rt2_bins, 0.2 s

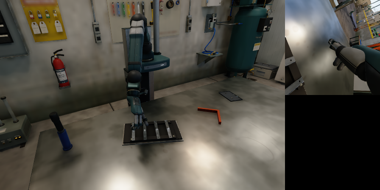R 637 -362 123, -2 -38 -93, 99 -10 2, 0, tips 65 96 80, 23 80 105, 5 84 111. Base. Camera 1212 -543 600, -81 35 -47, 42 91 -5

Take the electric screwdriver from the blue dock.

0 122 92 130 105 137 142 255 128 128 128 128 128 128 128 128 128 128 128 128
